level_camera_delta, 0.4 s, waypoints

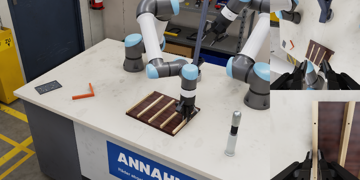R 246 987 1281, 0 100 0, -79 0 62, 12. L 367 640 1484, -48 87 15, 83 50 -26, 42. Camera 1026, -1 54 84, 100 2 0

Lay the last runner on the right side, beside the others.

R499506500499499499489 L500500500
